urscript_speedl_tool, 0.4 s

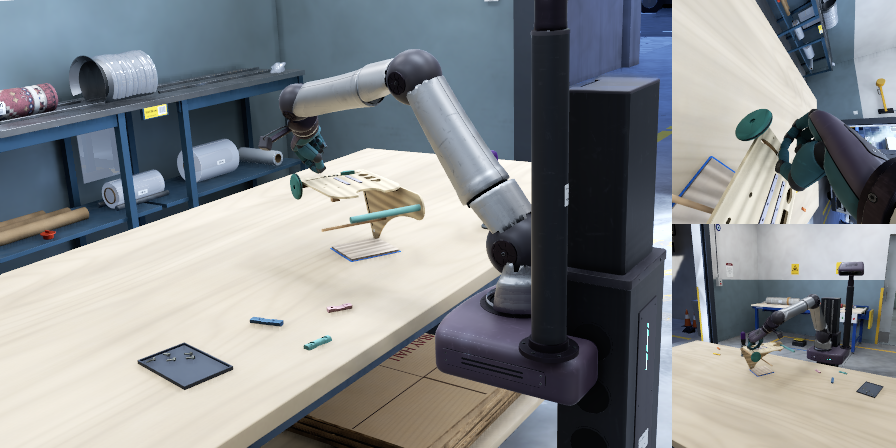R -65 443 1929, 45 87 21, -42 0 91, 0, tips 18 40 107, 19 52 109, 7 45 63, -10 43 56, -22 42 51. Base. Camera 622, -2 28 96, 100 6 0

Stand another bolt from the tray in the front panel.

speedl(in_tool([0.009, -0.001, 0.009, 0.00, 0.00, 0.00]), a=5)
rq_move(255)
set_thumb([0.000, 0.000, 0.000])
set_index([0.000, 0.000, 0.000])
set_middle([0.000, 0.000, 0.000])
set_ring([0.000, 0.000, 0.000])
set_little([0.000, 0.000, 0.000])
set_base([0.000, 0.000, 0.000])
